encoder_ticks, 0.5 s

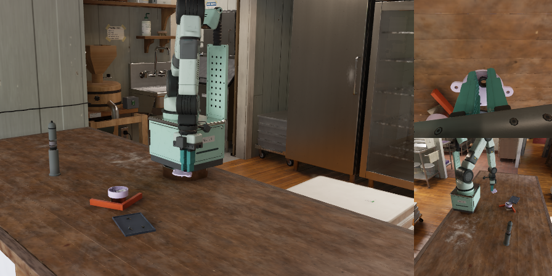R joints -59 35 -5 135 16 8 28, 200 249 125, 3 4 -100, -19 98 3, 16. Camera 1214 1442 597, -66 -71 -23, -74 68 1
1381,2442,1994,3584,2235,2141,2363,16

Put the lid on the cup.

1561,2443,1974,3594,2313,2150,2407,0
